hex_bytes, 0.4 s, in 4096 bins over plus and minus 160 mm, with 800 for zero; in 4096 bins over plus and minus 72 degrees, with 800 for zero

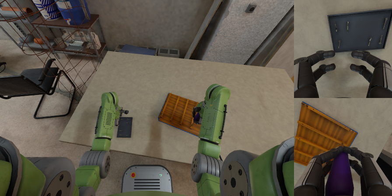R 311 686 311, 1 100 -1, 9 -1 -100, 0, tips 20 -5 143, 18 7 144, -18 12 145, -18 -18 146. L -208 800 360, -3 100 0, -13 0 -99, 36, tips 18 26 130, 18 -26 130, -18 -26 131, -18 26 131. Base. Head 0 56. Camera 1591, 0 83 56, 100 0 0

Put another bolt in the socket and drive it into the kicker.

800800800800800800FF4800800800800800800800800800800800800800800800800800800B76800800800800800800800800800800800800800800800800800
